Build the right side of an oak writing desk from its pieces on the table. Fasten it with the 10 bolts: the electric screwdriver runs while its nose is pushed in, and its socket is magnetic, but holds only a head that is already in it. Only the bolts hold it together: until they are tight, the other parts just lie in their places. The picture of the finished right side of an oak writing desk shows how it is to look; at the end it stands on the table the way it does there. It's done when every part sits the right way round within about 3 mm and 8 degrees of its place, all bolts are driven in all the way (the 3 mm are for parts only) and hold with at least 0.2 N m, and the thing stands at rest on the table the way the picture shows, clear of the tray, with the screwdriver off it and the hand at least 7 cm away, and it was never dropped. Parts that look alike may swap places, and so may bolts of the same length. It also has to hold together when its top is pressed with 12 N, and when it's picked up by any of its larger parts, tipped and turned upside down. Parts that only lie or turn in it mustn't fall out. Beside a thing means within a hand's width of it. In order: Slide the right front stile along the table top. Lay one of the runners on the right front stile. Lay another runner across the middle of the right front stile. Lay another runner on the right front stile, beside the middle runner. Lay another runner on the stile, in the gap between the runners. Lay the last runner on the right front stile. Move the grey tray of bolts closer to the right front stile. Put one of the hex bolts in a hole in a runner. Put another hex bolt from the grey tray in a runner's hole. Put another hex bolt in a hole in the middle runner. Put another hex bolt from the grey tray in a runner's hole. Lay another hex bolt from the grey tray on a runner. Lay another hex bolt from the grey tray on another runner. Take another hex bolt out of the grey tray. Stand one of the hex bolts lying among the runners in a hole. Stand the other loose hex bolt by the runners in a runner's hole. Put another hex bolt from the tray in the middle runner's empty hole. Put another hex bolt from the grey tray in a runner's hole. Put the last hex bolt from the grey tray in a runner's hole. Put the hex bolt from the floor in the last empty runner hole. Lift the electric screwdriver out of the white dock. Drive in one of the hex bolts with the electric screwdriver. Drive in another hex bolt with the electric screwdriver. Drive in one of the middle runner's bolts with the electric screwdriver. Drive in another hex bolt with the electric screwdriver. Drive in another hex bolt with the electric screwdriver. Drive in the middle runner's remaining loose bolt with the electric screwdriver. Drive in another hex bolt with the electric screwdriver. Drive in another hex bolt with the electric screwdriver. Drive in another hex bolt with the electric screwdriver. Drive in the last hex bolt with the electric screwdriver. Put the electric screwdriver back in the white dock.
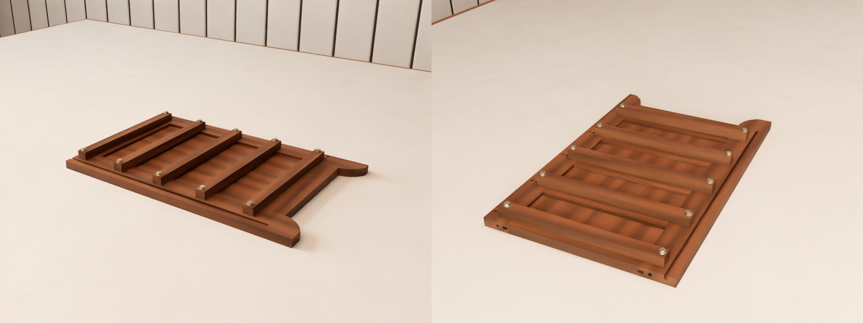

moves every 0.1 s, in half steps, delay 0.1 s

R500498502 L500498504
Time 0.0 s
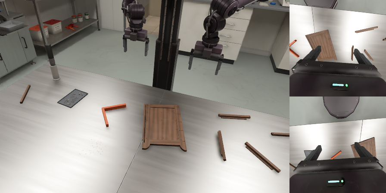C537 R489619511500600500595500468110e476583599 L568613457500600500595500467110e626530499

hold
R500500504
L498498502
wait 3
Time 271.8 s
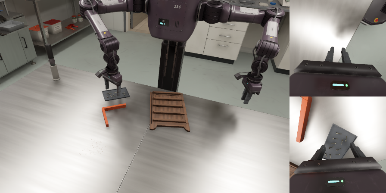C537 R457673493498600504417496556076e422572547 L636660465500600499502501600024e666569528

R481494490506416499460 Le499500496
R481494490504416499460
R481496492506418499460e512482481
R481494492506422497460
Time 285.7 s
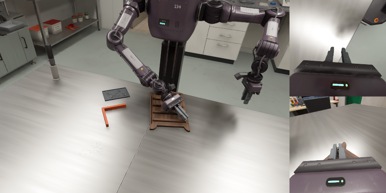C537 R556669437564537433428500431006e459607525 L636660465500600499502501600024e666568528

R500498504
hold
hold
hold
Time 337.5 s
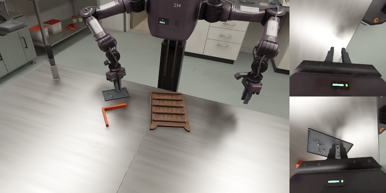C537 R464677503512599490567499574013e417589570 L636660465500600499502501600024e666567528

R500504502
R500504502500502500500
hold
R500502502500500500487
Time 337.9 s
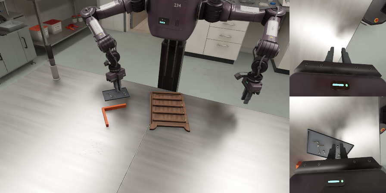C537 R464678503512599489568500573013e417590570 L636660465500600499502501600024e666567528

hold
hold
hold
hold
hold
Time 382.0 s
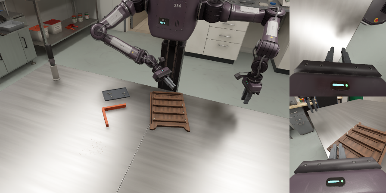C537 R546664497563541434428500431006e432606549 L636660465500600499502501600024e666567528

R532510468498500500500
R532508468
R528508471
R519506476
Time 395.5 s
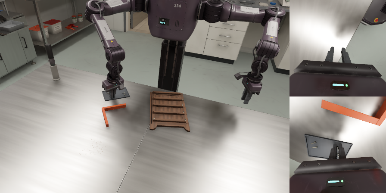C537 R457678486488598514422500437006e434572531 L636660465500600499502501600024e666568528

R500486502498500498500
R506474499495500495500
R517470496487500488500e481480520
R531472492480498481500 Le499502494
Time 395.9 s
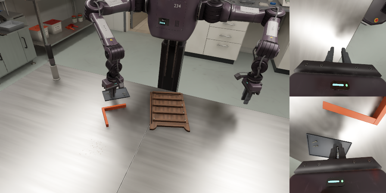C537 R457675486490599512422500437006e432570533 L636660465500600499502501600024e666568528

R544478487473498474500e462498550
R557484483466498466500
R567480476459496461500
R571484477455496460500
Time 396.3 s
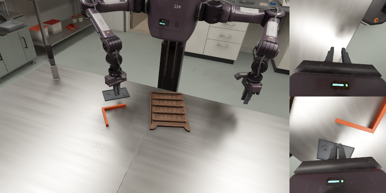C537 R467670483508599493423502436006e424569544 L636660465500600499502501600024e666569528

R574484475455498460500
R574486475455498458500
R572486473453496458500
R570484474453498460500e496540534
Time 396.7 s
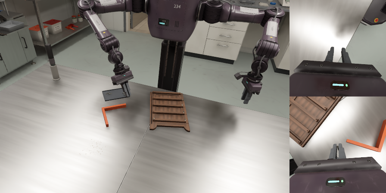C537 R483667477537585462426503433006e417576558 L636660465500600499502501600024e666569528

R565484478454498462500
R559488483458498465500
R550494488464500469500
R535498492473500476500
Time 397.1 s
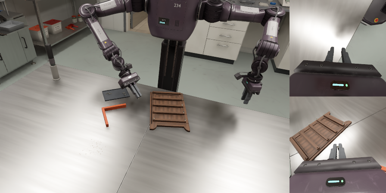C537 R499664471560551438428501431006e418588563 L636660465500600499502501600024e666568528

R523502497482500486500
R510504499491500493500
R506504501
hold
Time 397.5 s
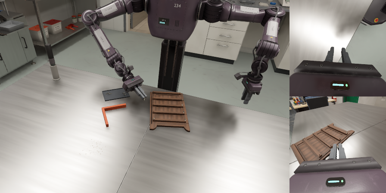C537 R504664470564538433428500431006e419593563 L636660465500600499502501600024e666568528

hold
hold
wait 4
R498500502498500500500
hold
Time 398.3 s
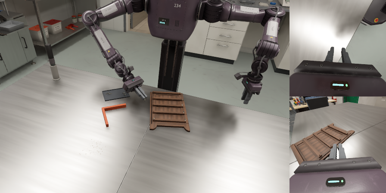C537 R504665470564538433428500431006e420593563 L636660465500600499502501600024e666568528

hold
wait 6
R502498500
R507498495
R514500486
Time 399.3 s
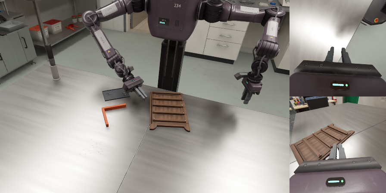C537 R504665470564537433428500431006e420593562 L636660465500600499502501600024e666568528

R523504477
R530504469
R535504464
R532504466
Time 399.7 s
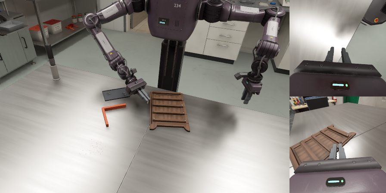C537 R509666464564537433428500431006e423596557 L636660465500600499502501600024e666568528

R530506471500500500500
R521508480
R511508489
R504508497
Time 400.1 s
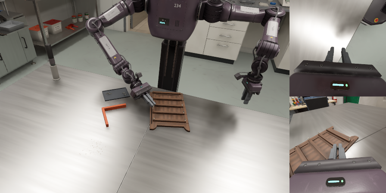C537 R516667457564537433428500431006e428599550 L636660465500600499502501600024e666568528

R498508502
R498508504
R500508504
hold
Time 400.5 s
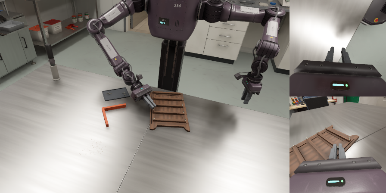C537 R516670457564537433428500431006e429601550 L636660465500600499502501600024e666568528

R500502502
hold
hold
hold
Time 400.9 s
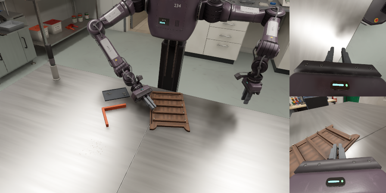C537 R516671457564537433428500431006e429601549 L636660465500600499502501600024e666568528

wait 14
R500500502500500500514
R500500502500500500510
hold
hold
hold
hold
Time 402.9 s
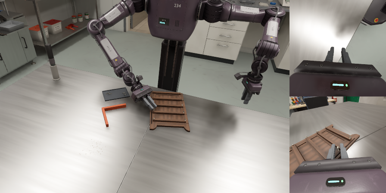C537 R517671457564537433428500431016e429601549 L636660465500600499502501600024e666568528

hold
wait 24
R498496504
R495492505
R493484507
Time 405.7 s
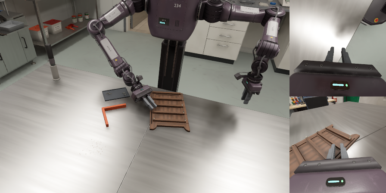C537 R516671457564537433428500431016e429601549 L636660465500600499502501600024e666568528

R491474509
R486470516506502499500
R479470526516504498494
R468478532531510498500e471458519
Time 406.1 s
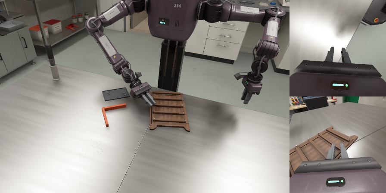C537 R514666459564539433427501431016e426598552 L636660465500600499502501600024e666568528

R461490539545518496500
R454502547559526495504
R447510556571532497500
R440516563575540499500
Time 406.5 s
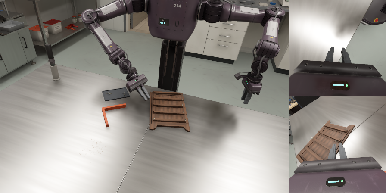C537 R506663467557557441419524446010e420589557 L636660465500600499502501600024e666568528

R438518565574546503500
R436518563571550509500e503466476
R436516563569554513500
R436516563565556516500
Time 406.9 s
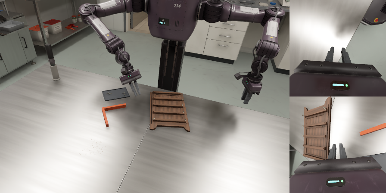C537 R493667481539585464408539495010e418581558 L636660465500600499502501600024e666568528

R438516565562558520500
R444512560554554523500
R454508549543546524500
R465506536532536518500
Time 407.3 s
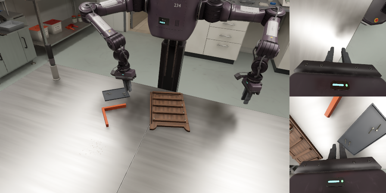C537 R479670494516598494414517547010e421578550 L636660465500600499502501600024e666567528

R477504525521524513500e513490473
R486502514511512507500
hold
hold
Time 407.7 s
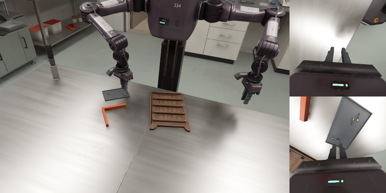C537 R473671499506599508424499565010e423577545 L636660465500600499502501600024e666567528

hold
hold
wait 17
R498498504500500500505
R498500504498496500500
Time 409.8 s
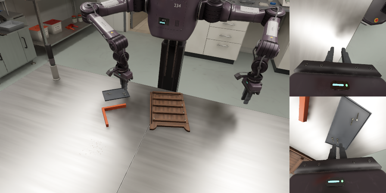C537 R473671499506599509424499565010e424577545 L636660465500600499502501600024e666567528

R498502502498490500500
R498506502498482502500
R498508502496476503500
R496508501494470503497
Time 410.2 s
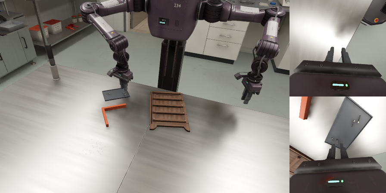C537 R473672499504600508418499557015e424577545 L636660465500600499502501600024e666567528

R496506500494468501500e500492496
R496508500494468501500
R498508502494468503507
R498508502494470503500
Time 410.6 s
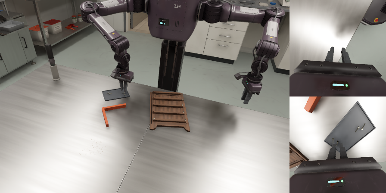C537 R472674499501600504406500535012e424576544 L636660465500600499502501600024e666568528

R496508501494474501500
R496512503496482501500
R498514504498492502500
R500510502
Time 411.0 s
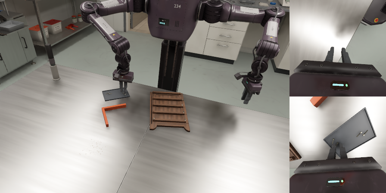C537 R472676499499600501402499519012e424576545 L636660465500600499502501600024e666568528

R500506500
hold
hold
R498500504500498498496
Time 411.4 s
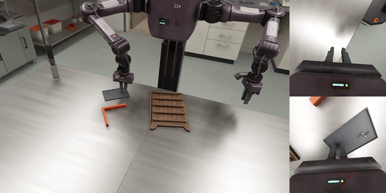C537 R472677499499600500402499519012e424577544 L636660465500600499502501600024e666568528

hold
R500500502500500500500
R500500502
hold
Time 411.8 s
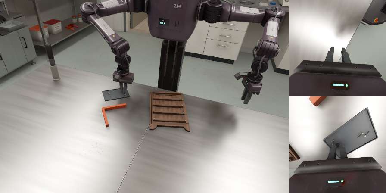C537 R472677499499600501402499518012e424577544 L636660465500600499502501600024e666568528

hold
hold
hold
R498500502500500500497
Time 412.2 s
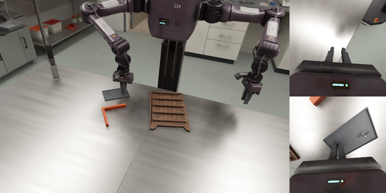C537 R472677499499600501402499518006e424577544 L636660465500600499502501600024e666568528

R496500503
R493504507500500500507
R495502505
R502500502
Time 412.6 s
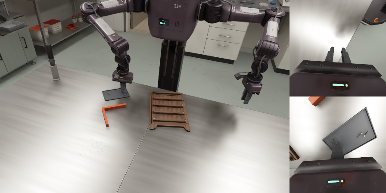C537 R471677499499600500402499518000e423577545 L636660465500600499502501600024e666568528

R502500500
hold
hold
hold
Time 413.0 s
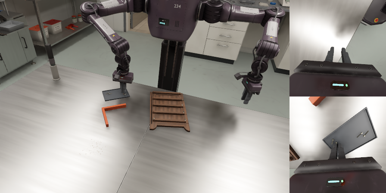C537 R472677499499600501402499518004e423577545 L636660465500600499502501600024e666568528

R500500502500500500508
hold
hold
hold
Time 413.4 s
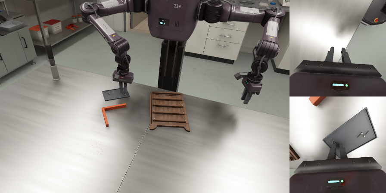C537 R472677499499600501402499518012e424577545 L636660465500600499502501600024e666568528

hold
hold
hold
hold
R498498502
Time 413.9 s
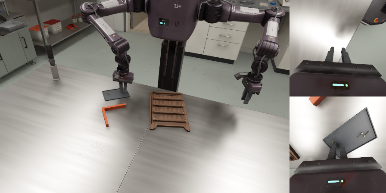C537 R472677499499600501402499518012e424577545 L636660465500600499502501600024e666568528

R498492502500502500500
R500486500500506500505
R502484502502512498500
R501484504504520499500
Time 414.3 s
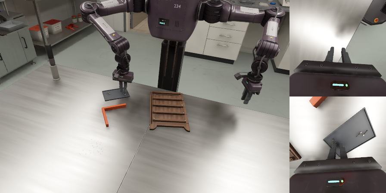C537 R472675499499600501402499521012e423576545 L636660465500600499502501600024e666568528

R500486504504528499500
R500488504504532497500
R499490506506534497497
R500492504506532497500
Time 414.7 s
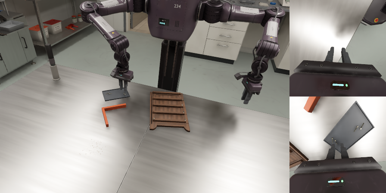C537 R472672499502600505409500542017e423576545 L636660465500600499502501600024e666568528

R501492504506530497500
R501494506506530497507e500492496
R501496504504524499500 Le499500496
R500496502502514500500
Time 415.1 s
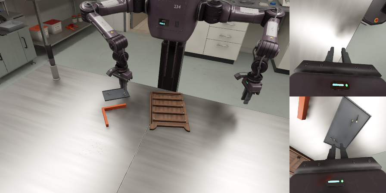C537 R472671500505600508421499562014e423576545 L636660465500600499502501600024e666569528

R500498502500506500500e502490496
Le499502496
R498498502
hold
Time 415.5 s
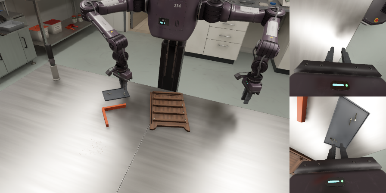C537 R473671500506599509424499565014e423574545 L636660465500600499502501600024e666568528

hold
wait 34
R498498502500502500540
R494496499500508500540
R486492496498516502540
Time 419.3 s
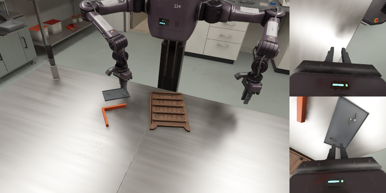C537 R472671500506599509425499566014e423574545 L636660465500600499502501600024e666568528

R475486493495530505540
R465480490495544507540
R461478487495548507540
R463480487493546507540e493486511
